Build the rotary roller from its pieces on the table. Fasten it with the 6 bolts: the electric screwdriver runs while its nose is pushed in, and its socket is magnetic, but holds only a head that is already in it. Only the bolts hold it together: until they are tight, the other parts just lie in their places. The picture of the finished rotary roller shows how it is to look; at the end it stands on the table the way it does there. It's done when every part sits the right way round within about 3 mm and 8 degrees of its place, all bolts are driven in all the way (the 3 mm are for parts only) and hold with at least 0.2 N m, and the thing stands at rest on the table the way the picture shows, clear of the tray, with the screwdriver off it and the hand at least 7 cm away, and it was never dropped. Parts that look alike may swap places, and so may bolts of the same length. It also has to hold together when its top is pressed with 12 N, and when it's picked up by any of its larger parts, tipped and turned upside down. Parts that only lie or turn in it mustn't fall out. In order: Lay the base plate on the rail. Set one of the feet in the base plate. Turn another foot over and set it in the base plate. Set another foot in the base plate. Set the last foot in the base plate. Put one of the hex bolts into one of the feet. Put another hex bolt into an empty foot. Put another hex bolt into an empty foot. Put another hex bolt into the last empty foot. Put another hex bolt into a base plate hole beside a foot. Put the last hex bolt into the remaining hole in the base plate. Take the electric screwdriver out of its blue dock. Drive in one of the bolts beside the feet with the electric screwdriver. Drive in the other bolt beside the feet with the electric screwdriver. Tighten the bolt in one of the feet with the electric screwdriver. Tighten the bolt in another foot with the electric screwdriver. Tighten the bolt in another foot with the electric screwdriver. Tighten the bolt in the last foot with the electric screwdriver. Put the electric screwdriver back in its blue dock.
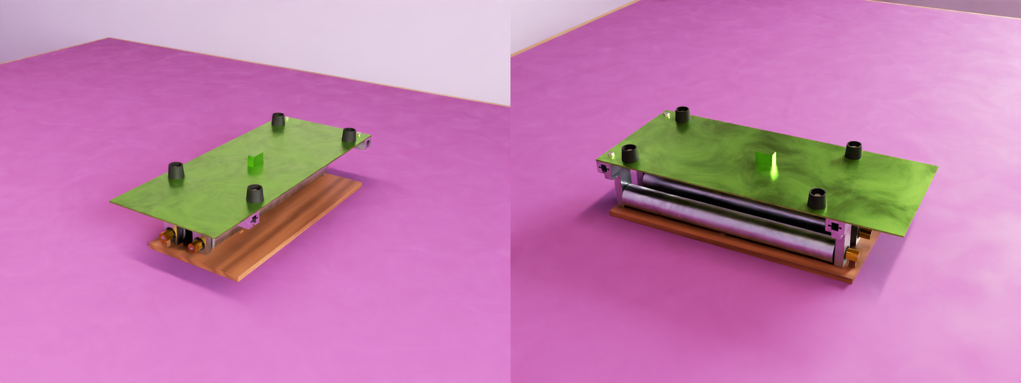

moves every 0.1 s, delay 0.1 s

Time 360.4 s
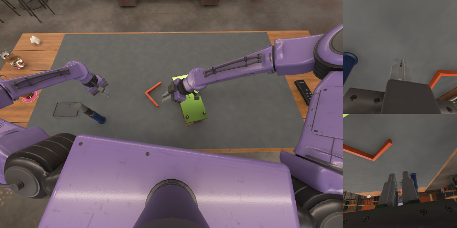C569 R488641326436577505496503400014e581543296 L411661344519598501573485567002e369565276

R484515503 L571493492493482495500
R489510501 L571493491493481495500
L571493489493481495500e526480536
L571493487493481495500
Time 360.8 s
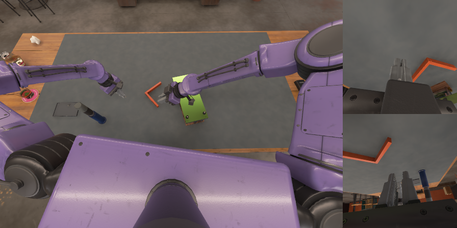C569 R483645328434575510484499401014e575546299 L432659341524597497558488580002e376557288

L571493486493480495500
L570492483492479495500e532484531
L570490481492478494500
L566487479492478494500
